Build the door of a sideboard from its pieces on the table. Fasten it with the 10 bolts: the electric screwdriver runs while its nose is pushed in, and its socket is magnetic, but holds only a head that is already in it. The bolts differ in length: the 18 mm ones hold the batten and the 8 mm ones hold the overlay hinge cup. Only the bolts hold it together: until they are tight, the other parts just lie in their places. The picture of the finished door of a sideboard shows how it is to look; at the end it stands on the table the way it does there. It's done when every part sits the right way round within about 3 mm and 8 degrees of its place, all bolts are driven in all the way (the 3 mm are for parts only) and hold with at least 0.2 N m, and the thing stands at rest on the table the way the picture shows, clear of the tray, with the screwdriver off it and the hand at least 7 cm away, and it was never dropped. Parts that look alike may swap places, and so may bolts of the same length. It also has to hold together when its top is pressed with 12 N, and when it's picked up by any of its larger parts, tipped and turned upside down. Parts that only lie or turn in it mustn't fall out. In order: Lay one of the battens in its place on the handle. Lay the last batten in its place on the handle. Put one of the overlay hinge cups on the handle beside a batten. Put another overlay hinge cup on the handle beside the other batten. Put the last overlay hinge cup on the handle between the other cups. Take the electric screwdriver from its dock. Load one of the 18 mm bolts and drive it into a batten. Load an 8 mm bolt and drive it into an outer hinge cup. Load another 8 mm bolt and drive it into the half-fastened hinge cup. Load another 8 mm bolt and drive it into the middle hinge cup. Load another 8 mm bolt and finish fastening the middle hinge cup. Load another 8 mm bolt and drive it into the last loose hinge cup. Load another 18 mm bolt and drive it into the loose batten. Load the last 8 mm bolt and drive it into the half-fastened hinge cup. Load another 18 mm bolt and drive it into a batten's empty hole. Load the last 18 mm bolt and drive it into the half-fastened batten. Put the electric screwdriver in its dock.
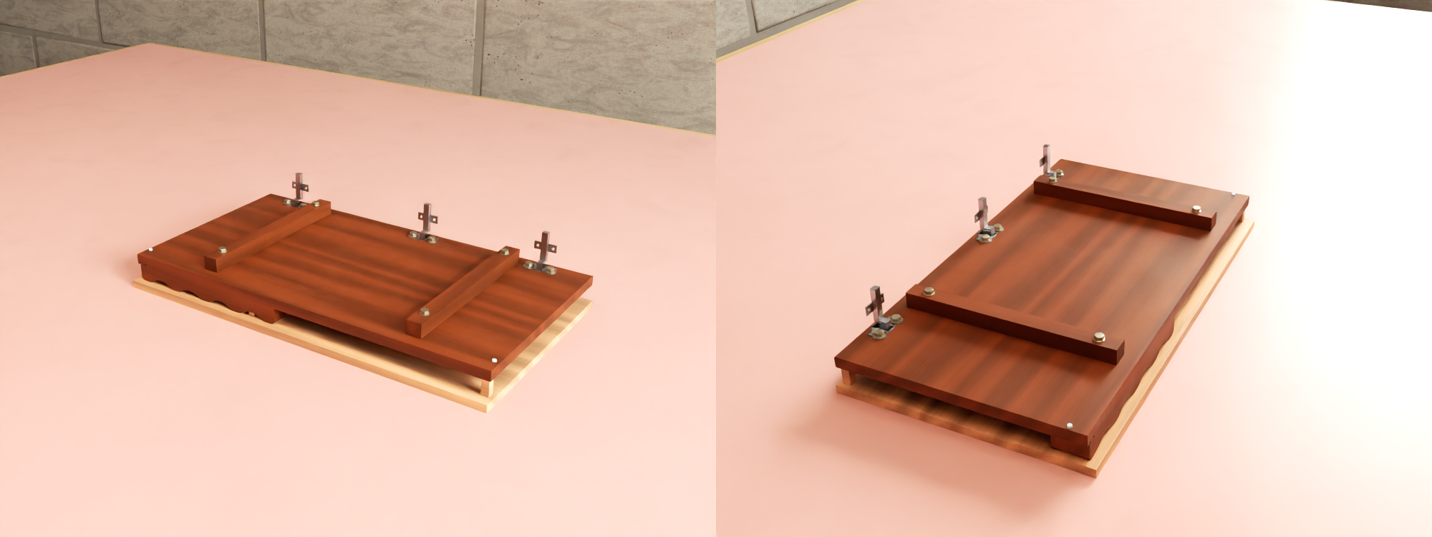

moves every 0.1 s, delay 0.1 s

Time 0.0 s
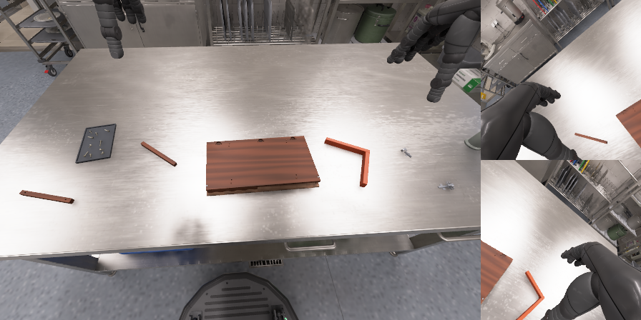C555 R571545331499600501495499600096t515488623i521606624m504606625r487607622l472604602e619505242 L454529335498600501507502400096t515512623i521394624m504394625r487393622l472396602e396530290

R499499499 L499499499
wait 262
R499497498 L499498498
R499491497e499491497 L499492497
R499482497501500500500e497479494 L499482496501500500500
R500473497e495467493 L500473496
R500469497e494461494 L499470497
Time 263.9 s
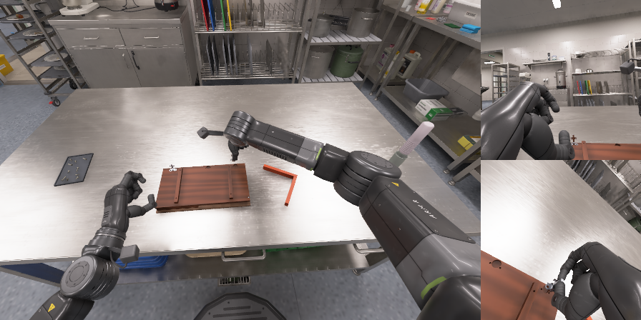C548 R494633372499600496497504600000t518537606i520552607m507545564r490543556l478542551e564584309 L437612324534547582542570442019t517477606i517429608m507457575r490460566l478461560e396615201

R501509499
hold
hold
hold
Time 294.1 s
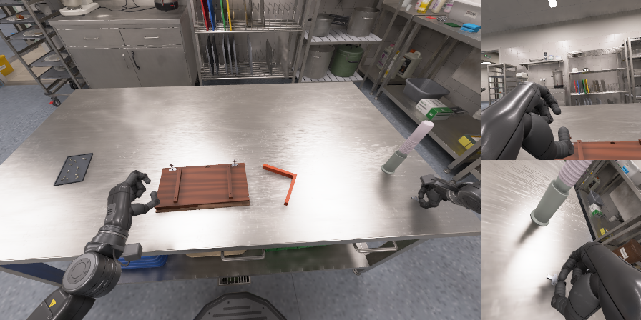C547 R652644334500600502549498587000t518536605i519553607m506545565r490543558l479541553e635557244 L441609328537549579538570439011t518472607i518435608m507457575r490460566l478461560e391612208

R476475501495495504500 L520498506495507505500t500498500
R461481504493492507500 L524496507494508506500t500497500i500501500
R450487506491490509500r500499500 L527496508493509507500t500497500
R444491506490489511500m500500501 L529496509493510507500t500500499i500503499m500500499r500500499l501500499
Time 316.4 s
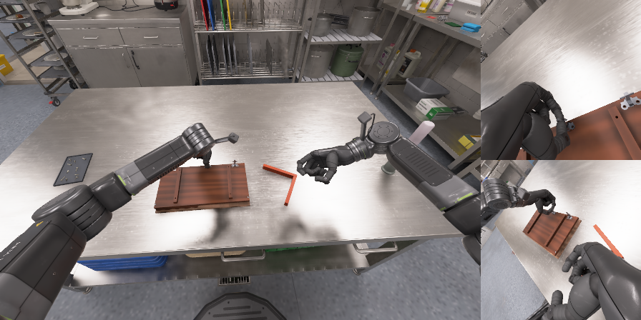C548 R544612331437536431443539572019t517523607i517571608m506544574r490540566l479539559e612587273 L464639371497600494528495404000t518463606i519448608m506455564r489457556l478459551e414591294

L499500501501499500500
L499500501502500500500
L499500499504500500500
L499499498506500500500
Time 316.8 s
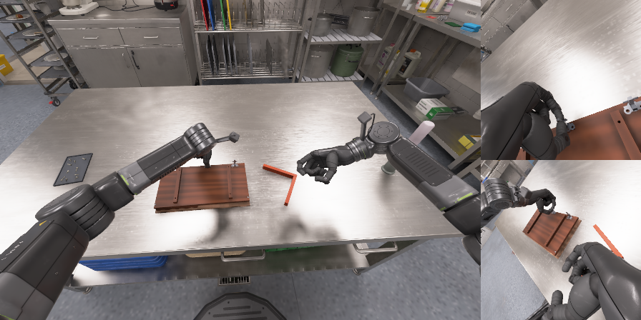C548 R544612331437536431443539572019t517523607i517571608m506544574r490540566l479539559e612587273 L464639372497600495530496405000t518463606i519448608m506455564r489457556l478459551e414592294

L499499497508500500500
L499500497508500501500
L499500497508501501500
L500501497508503500500
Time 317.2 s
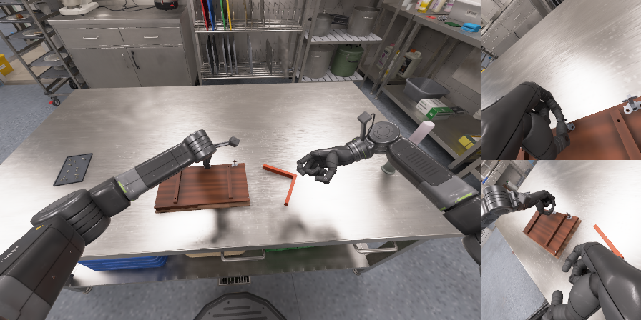C548 R544612331437536431443539572019t517523607i517571608m506544574r490540566l479539559e612587273 L464639372496600504530505405000t518463606i519448608m506455564r489457556l478459551e412593292

L500501498506505500500
L500501498503508500500
L500500499500510500500
L500501499500510500500
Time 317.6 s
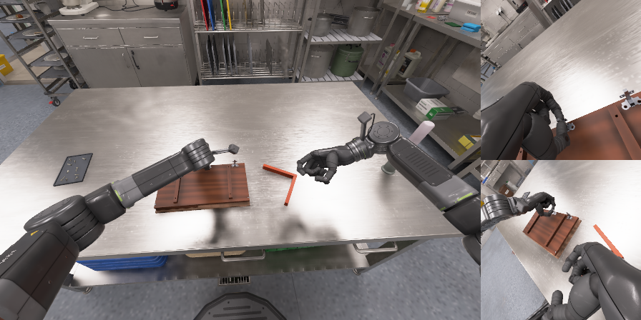C548 R544612331437536431443539572019t517523607i517571608m506544574r490540566l479539559e612587273 L464639371496599512524513404000t518463606i519448608m506455564r489457556l478459551e409595289

L500501500500505500500
L499501499500498500500
L499500499500495500500
hold
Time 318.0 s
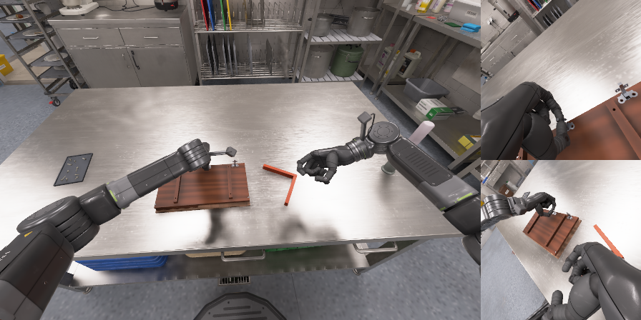C548 R544612331437536431443539572019t517523607i517571608m506544574r490540566l479539559e612587273 L464640372497599512517513402000t518463606i519448608m506455564r489457556l478459551e408595289

hold
hold
hold
hold
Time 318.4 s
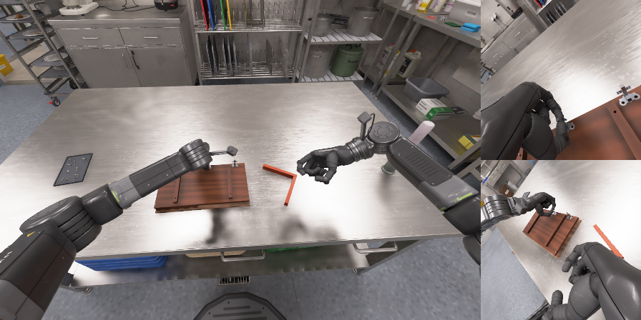C548 R544612331437536431443539572019t517523607i517571608m506544574r490540566l479539559e612587273 L464640371496599512520513403000t518463606i519448608m506455564r489457556l478459551e408595289

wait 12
Lt500498499i500502499
Lt500499500i500501500
Lt500501500i500499500
Lt500502500i500498500
Lt500503500i500497500
Lt500503501i500497500
Lt500506501i499492500m500501504r500501502l500501502
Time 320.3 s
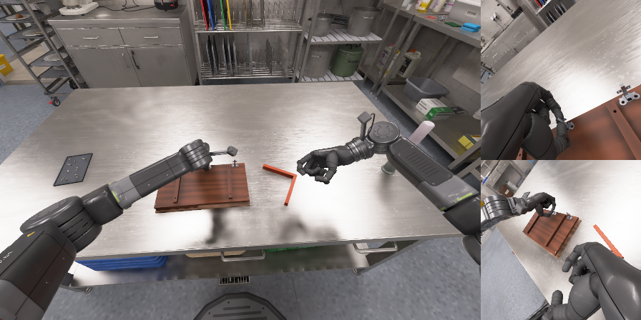C548 R544612331437536431443539572019t517523607i517571608m506544574r490540566l479539559e612587273 L464640371496599512520513403000t517465606i519446608m506455564r489457556l478459551e408595289

Lt500503500m500500506r500500504l501502505
Lm500500506r500500505l500501504
Lt500499500m500500506r500501504
Lm500501505r500501503l500500502
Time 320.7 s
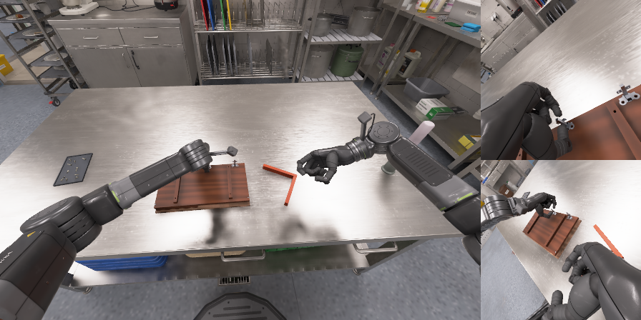C548 R544612331437536431443539572019t517523607i517571608m506544574r490540566l479539559e612587273 L464640371496599512520513403007t517469606i518438608m506456569r490457560l478460555e408595289

Lr500500502
Lr500500502
Lr500500502l501500502
hold
hold
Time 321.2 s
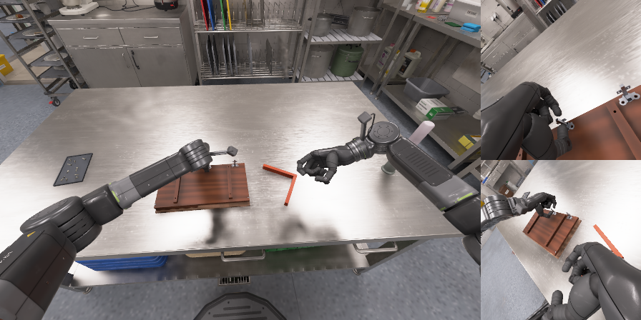C548 R544612331437536431443539572019t517523607i517571608m506544574r490540566l479539559e612587273 L464640371496599512520513403006t517468607i518438608m506457574r490458564l479460558e408595289

Lr500501501l500500501
hold
hold
Lr500501501l500501501
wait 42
L499497499
L499492499
L499486499
L499479500
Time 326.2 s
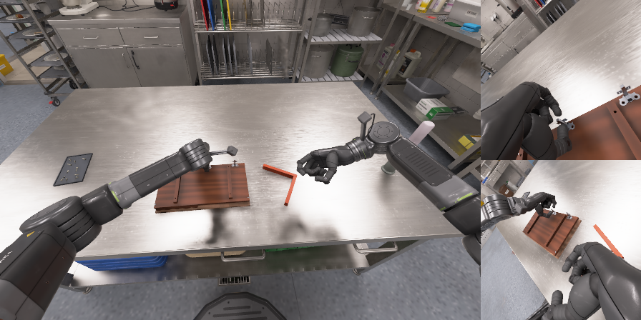C548 R544612331437536431443539572019t517523607i517571608m506544574r490540566l479539559e612587273 L464638371496599512520513403006t517468607i518438608m506457574r490460566l478461560e408594289

L499476500
L500477500
L499482499
L499487500
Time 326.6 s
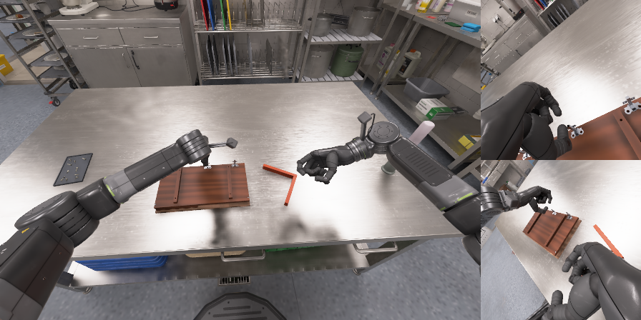C548 R544612331437536431443539572019t517523607i517571608m506544574r490540566l479539559e612587273 L464631371496599512520513403006t517468607i518438608m506457574r490460566l478461560e407592290

L499491499
hold
hold
hold
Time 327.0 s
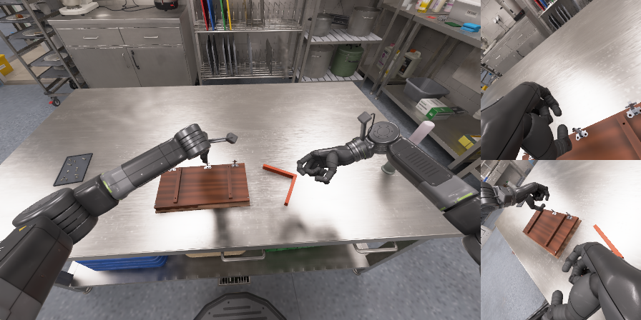C548 R544612331437536431443539572019t517523607i517571608m506544574r490540566l479539559e612587273 L464627371496599512520513403006t517468607i518438608m506457574r490460566l478461560e407591291

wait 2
Rt501501500i500502501
Rt517509504i500516507m499501513r500499504l500500501
Rt539527501i502545506m498520541r499503526l500499511
Rt548545490i512562493m498568549r494537552l493517538
Rt535556476i516556479m500608512r488589539l479558540
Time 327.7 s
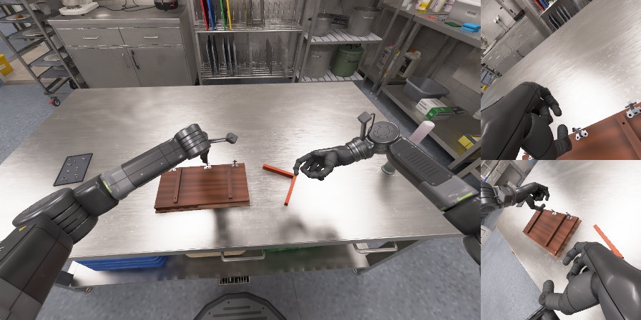C548 R544612331437536431443539572023t544537611i517601617m505550603r490539581l479538566e612587273 L464628371496599512520513403006t517468607i518438608m506457574r490460566l478461560e407591291

Rt515542477i512532479m501594482r488603502l472581512
Rt503522486i508512488m502546476r492574475l477565488
Rt497509494i503504495m501513487r498526481l491533480
Rt498503498m500504495r500507491l498510489
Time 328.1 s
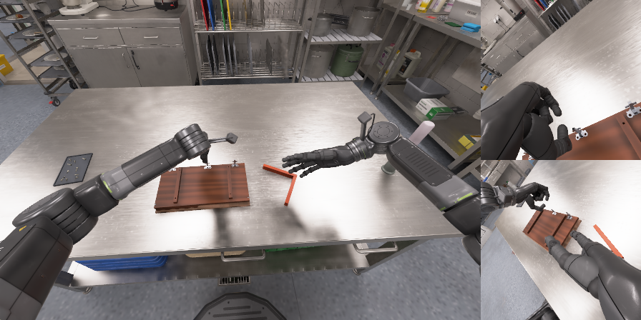C548 R544612331437536431443539572049t571585587i533645594m506653602r477644598l452617589e612587273 L464628371496599512520513403006t517468607i518438608m506457574r490460566l478461560e407591291

R499498499t498502500l500505495
L499498500
Rl500501499e502504501 Le498502503
R499498499e503508501 L499497499e497505505
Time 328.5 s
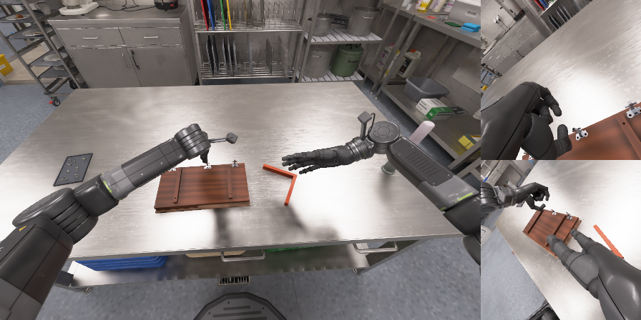C548 R544612331437536431443539572049t569588587i534646593m505657598r477648593l451624582e612587273 L464627372496599512520513403006t517468607i518438608m506457574r490460566l478461560e407591291

R499498499e505511502 Le496510506
Re505511502 Le497512507
Re506513503 Le497514508
Re506515503 Le497515510
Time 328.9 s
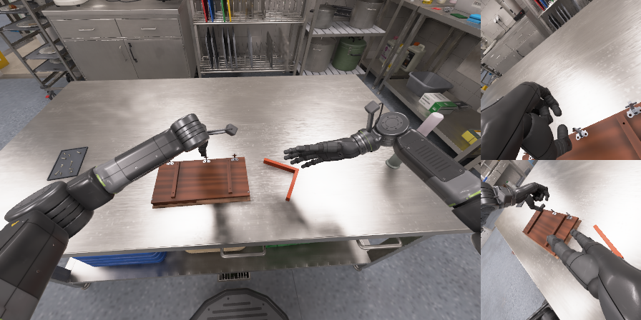C549 R550604332437536431443539572049t569588587i534646593m505657597r477648593l451624582e620583275 L470619372496599512520513403006t517468607i518438608m506457574r490460566l478461560e412586294

Re506516504 Le497516511
Re505516504 Le497516511
Re505516505 Le498516511
Re504515504 L499499499e499516510
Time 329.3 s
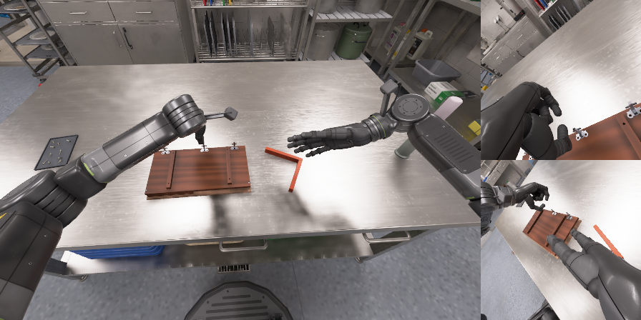C552 R548597324437536431443539572049t569588587i534646593m505657597r477648593l451624582e621583268 L469613364496599512520513403006t517468607i518438608m506457574r490460566l478461560e409586290

Re504514504 Le499514510
R499499499 Le499511508
R500500499 L499500499
Re501506502 Le500506504
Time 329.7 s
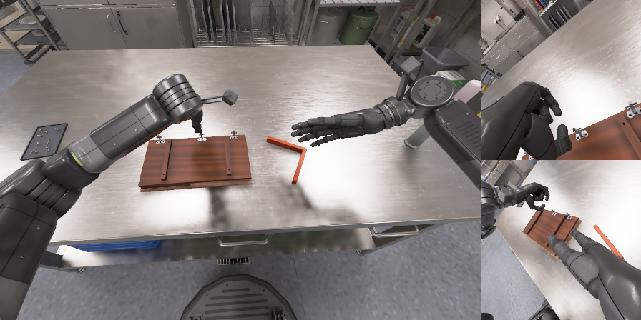C554 R549585321438536431443539572049t569588587i534646593m505657597r477648593l451624582e624576267 L470601361496599512520513403006t517468607i518438608m506457574r490460566l478461560e410580290

hold
hold
hold
hold
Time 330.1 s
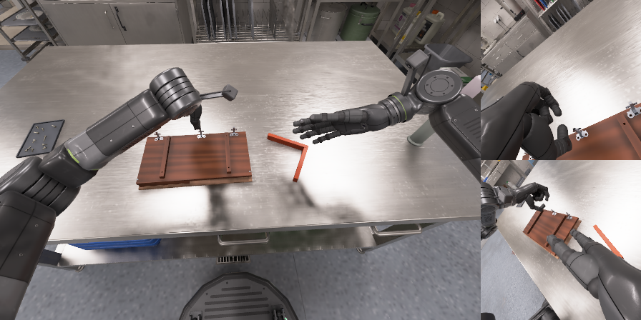C555 R547585318437536431443539572049t569588587i534646593m505657597r477648593l451624582e622577263 L468601358496599512520513403006t517468607i518438608m506457574r490460566l478461560e408581289

L500500499
hold
hold
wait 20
B500497494
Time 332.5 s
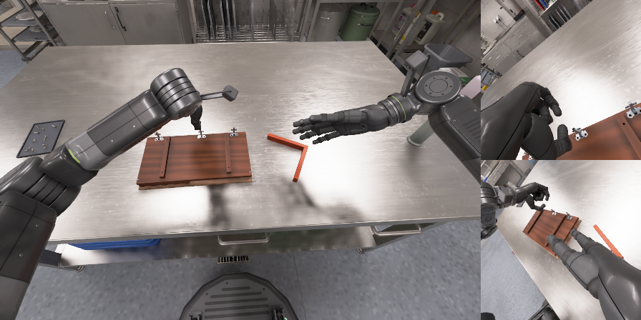C555 R547585318437536431443539572049t569588587i534646593m505657597r477648593l451624582e622577263 L468601358496599512520513403006t517468607i518438608m506457574r490460566l478461560e408581289

B501490479
B503481461
L503499499500500500500 B503474447
B503471442
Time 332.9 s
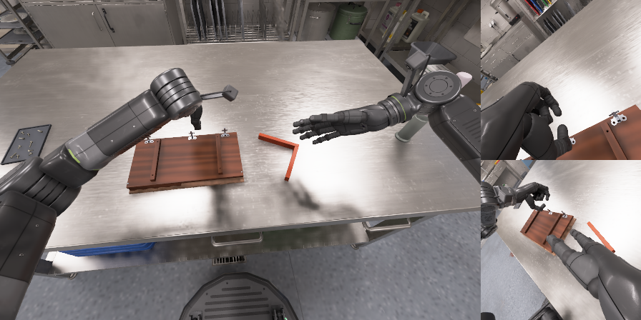C555 R550585315437536431444539573049t569588587i534646593m505657597r477648593l451624582e625577261 L470601357497599512519513403006t517468607i518438608m506457574r490460566l478461560e411581288

B503474447
B503481461
R495498498 B501491480
hold
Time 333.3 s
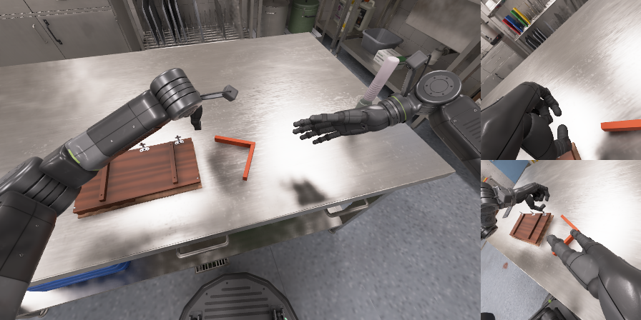C554 R553586322437536431443539573049t569588587i534646593m505657597r477648593l451624582e626577267 L473601362496599512519513403006t517468607i518438608m506457574r490460566l478461560e412581293

hold
hold
hold
hold
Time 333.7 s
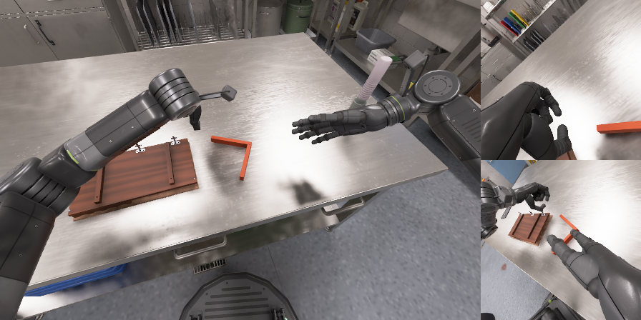C554 R550585322438536431442539572049t569588587i534646593m505657597r477648593l451624582e626577269 L471601362497599512521512403006t517468607i518438608m506457574r490460566l478461560e412581292

hold
hold
hold
hold
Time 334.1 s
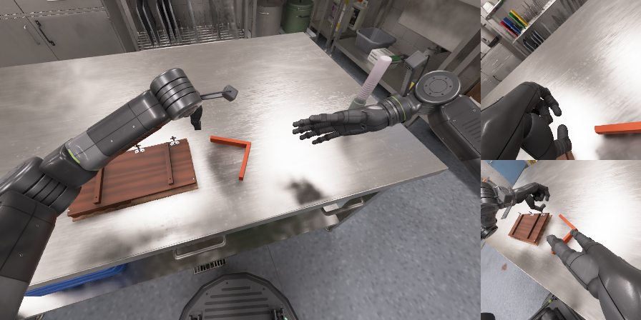C554 R551585322438536431442539572049t569588587i534646593m505657597r477648593l451624582e625577269 L471601362497599512521513403006t517468607i518438608m506457574r490460566l478461560e411581292

hold
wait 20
R502494501501502500500
R506488504501503501500
R512479507502506502500
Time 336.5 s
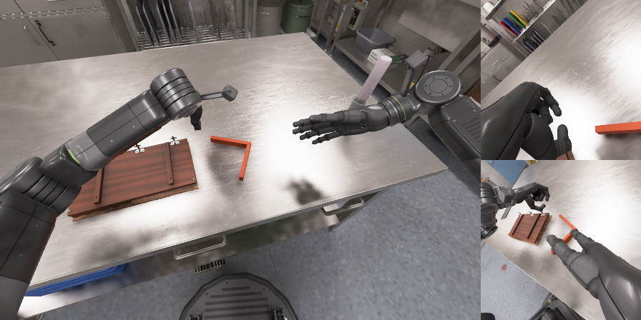C554 R551585322437536431443539572049t569588587i534646593m505657597r477648593l451624582e626577268 L471601362497599512521513403006t517468607i518438608m506457574r490460566l478461560e411581292

R516471511503508503500
R521464514504511503500
R524459517504514504500
R529458521504516505500
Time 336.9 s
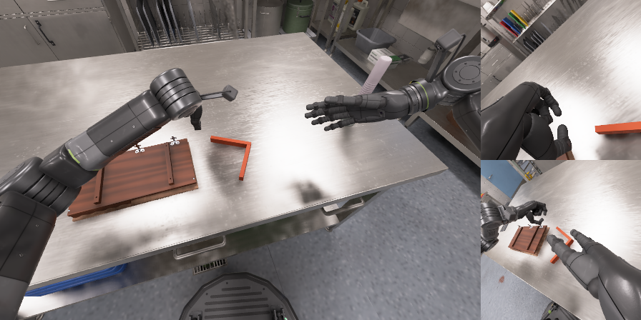C554 R557575327429536439449534579049t569588587i534646593m505657597r477648593l451624582e628573267 L471601362497599512521513403006t517468607i518438608m506457574r490460566l478461560e411581292

R533458524505518506500
R534463525506518506500
R534467526506519506500
R534473526506519506500
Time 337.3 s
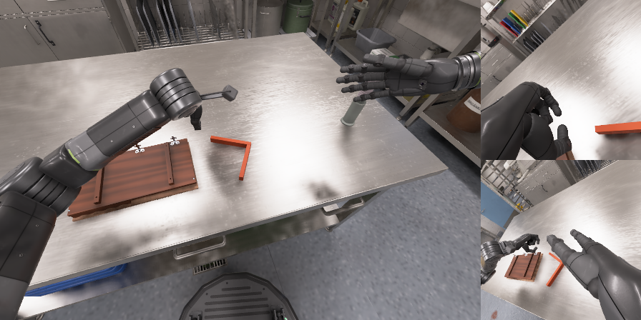C554 R569559337415534460467525591049t569588587i534646593m505657597r477648593l451624582e631568263 L471601362497599512521513403006t517468607i518438608m506457574r490460566l478461560e411581292

R534477526506519507500
R534483525506519507500e506493489
R533488524506519506500
R534493524506520506500
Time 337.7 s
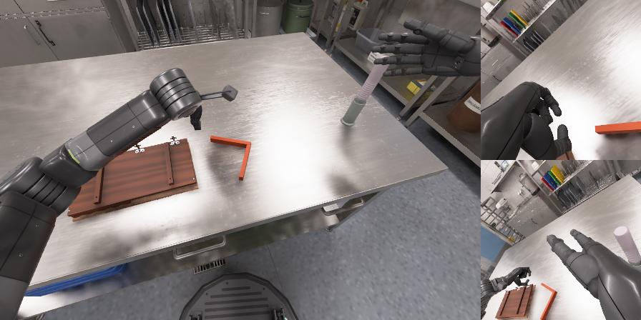C554 R582550349405528485489516598049t569588587i534646593m505657597r477648593l451624582e633565260 L471601362497599512521513403006t517468607i518438608m506457574r490460566l478461560e411581292

R534496524506520506500
R534503525506519506500
R535508526506519506500
R535516525506519506500
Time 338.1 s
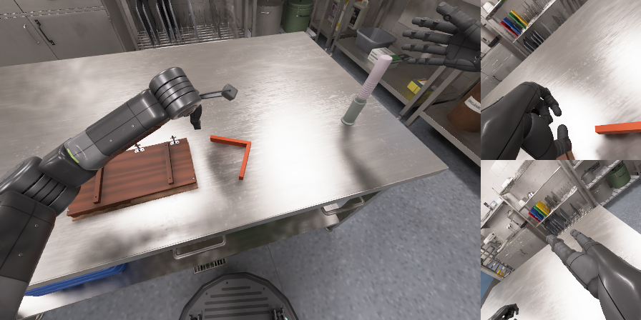C555 R596548359403520513514508599049t569588587i534646593m505657597r477648593l451624582e634564256 L471601362497599512521513403006t517468607i518438608m506457574r490460566l478461560e411581292

R534520524506519507500
R532526523506519506500
R531531524505519506500
R528533522505517505500
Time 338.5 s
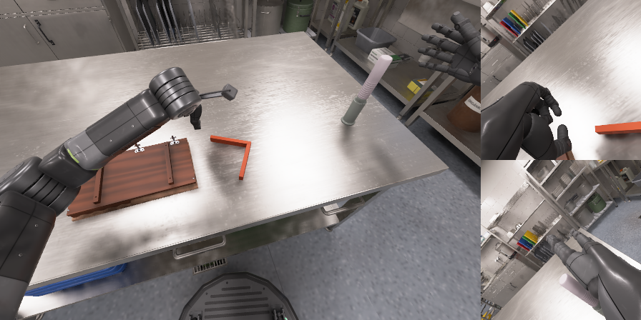C555 R610556370408510538538502592049t569588587i534646593m505657597r477648593l451624582e634570254 L471601362497599512521513403006t517468607i518438608m506457574r490460566l478461560e411581292

R523532520504515505500
R511527520504512504500
R499519521503509503500
R490509518502505502500
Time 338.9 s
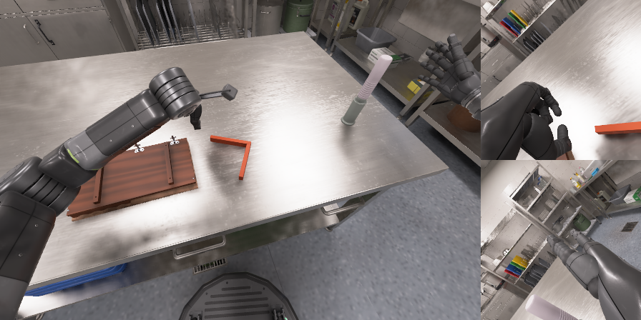C555 R620569380418501557557501582049t569588587i534646593m505657597r477648593l451624582e629580257 L471601362497599512521513403006t517468607i518438608m506457574r490460566l478461560e411581292

R486503514
R488499508500501500500
R491499505
R495498502
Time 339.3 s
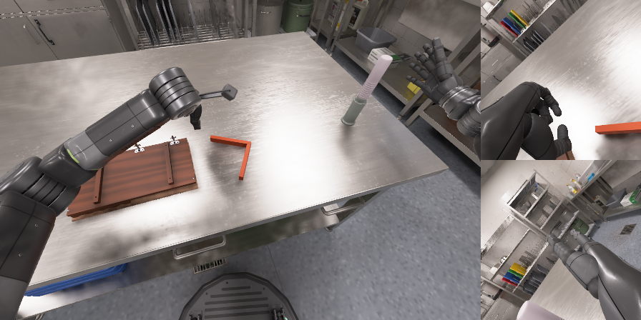C555 R616572386420499560560500580049t569588587i534646593m505657597r477648593l451624582e626583262 L471601362497599512521513403006t517468607i518438608m506457574r490460566l478461560e411581292

hold
hold
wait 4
R497498499
R491498499
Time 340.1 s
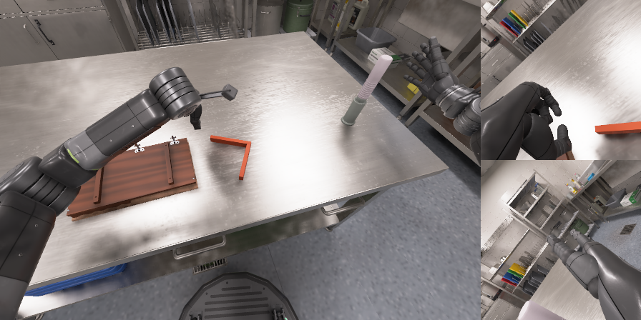C555 R615571387420499560560500580049t569588587i534646593m505657597r477648593l451624582e626583262 L471601362497599512521513403006t517468607i518438608m506457574r490460566l478461560e411581292

R483497499
R474497499501500501500e502497498
R468497499
R464497499501500502500
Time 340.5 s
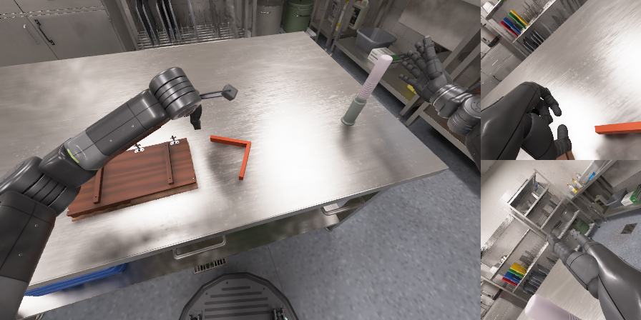C555 R610571387420498560560500580049t569588587i534646593m505657597r477648593l451624582e626583262 L471601362497599512521513403006t517468607i518438608m506457574r490460566l478461560e411581292

R464496499
R468497500
R472498501
R476498501
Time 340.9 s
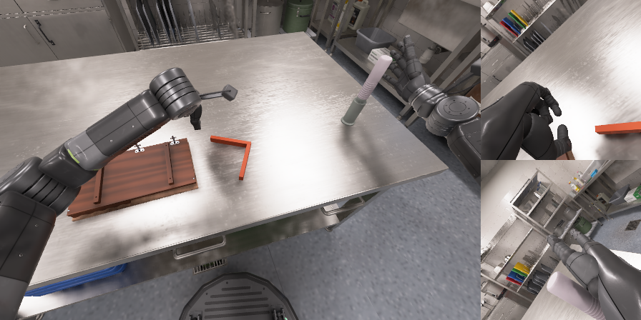C555 R597571387420496560560501580049t569588587i534646593m505657597r477648593l451624582e628580262 L471601362497599512521512403006t517468607i518438608m506457574r490460566l478461560e411581292

R478497501
R483497501
R487498502
R492498504
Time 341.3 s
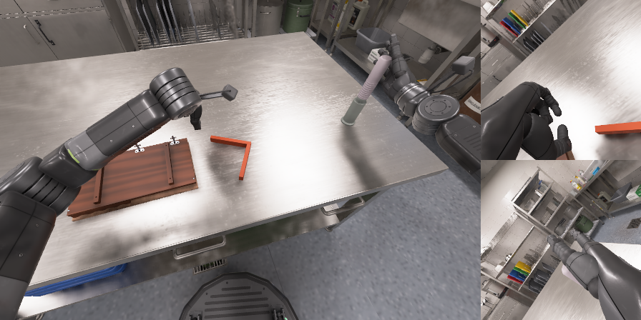C555 R589570388420496560560501580049t569588587i534646593m505657597r477648593l451624582e628575264 L471601362497599512521513403006t517468607i518438608m506457574r490460566l478461560e411581292

R495498505t498501499
R497499505t501499500
R499499503t500499500
R499499501t501499500
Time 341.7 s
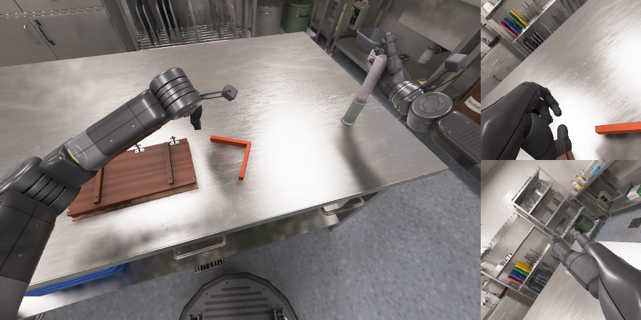C555 R587570390420496560560501580048t568589586i534646593m505657597r477648593l451624582e628575266 L471601362497599512521513403006t517468607i518438608m506457574r490460566l478461560e411581292

hold
hold
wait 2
Rt500501500i499495505m500499502
Rt499502499i495477517m500486513r501494507l500499502
